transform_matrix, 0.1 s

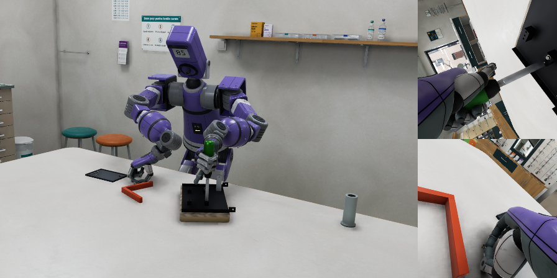R 602 -34 754, 4 -10 -99, 35 -93 10, 0, tips 18 40 104, 19 54 107, 7 44 67, -10 42 59. L 807 355 918, 59 73 -33, -75 65 10, 0, tips 65 -95 79, 21 -31 72, 5 -28 60, -11 -25 55. Base. Camera 2004 725 1324, -92 -31 -23, -33 94 4
right matrix: 0.936 0.349 0.041 0.602 0.351 -0.931 -0.096 -0.034 0.005 0.105 -0.994 0.754; gripper: 0.000; thumb: 0.018 0.040 0.104; index: 0.019 0.054 0.107; middle: 0.007 0.044 0.067; ring: -0.010 0.042 0.059
left matrix: -0.287 -0.752 0.594 0.807 -0.187 0.652 0.735 0.355 -0.939 0.100 -0.328 0.918; gripper: 0.000; thumb: 0.065 -0.095 0.079; index: 0.021 -0.031 0.072; middle: 0.005 -0.028 0.060; ring: -0.011 -0.025 0.055
base: 0.000 0.000 0.000

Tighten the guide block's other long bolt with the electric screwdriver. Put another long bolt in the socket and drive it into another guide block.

right matrix: 0.936 0.349 0.039 0.602 0.352 -0.931 -0.097 -0.034 0.002 0.104 -0.995 0.752; thumb: 0.018 0.042 0.104; index: 0.020 0.051 0.105; middle: 0.007 0.044 0.066; ring: -0.010 0.042 0.058
left matrix: -0.292 -0.752 0.591 0.807 -0.188 0.651 0.736 0.355 -0.938 0.104 -0.331 0.908; thumb: 0.065 -0.095 0.080; index: 0.022 -0.031 0.066; middle: 0.005 -0.032 0.059; ring: -0.011 -0.029 0.051
